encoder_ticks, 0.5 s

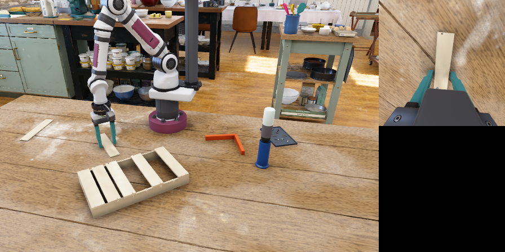R joints 39 34 132 -4 16 93, 227 -182 775, 0 0 -100, -70 71 0, 45. Camera 1113 360 1376, -86 -20 -47, -23 97 0
2488,2436,3547,1997,2232,3101,45

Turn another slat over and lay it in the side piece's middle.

2483,2413,3551,1991,2255,3100,28
